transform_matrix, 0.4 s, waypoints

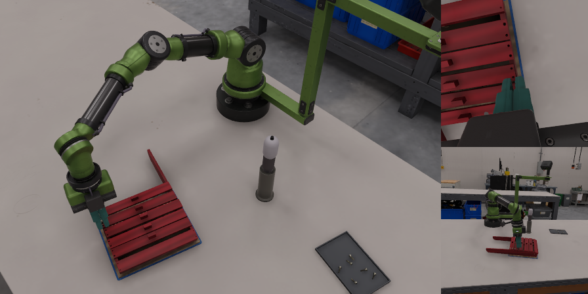R 580 134 74, 3 14 -99, 97 -25 -1, 5. Camera 744 731 910, -45 -51 -73, -75 67 0
matrix: 0.249 0.968 0.030 0.580 0.958 -0.251 0.139 0.134 0.142 -0.006 -0.990 0.074; gripper: 0.005

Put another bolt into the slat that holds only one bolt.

matrix: 0.249 0.968 0.030 0.580 0.958 -0.251 0.138 0.135 0.141 -0.006 -0.990 0.071; gripper: 0.000
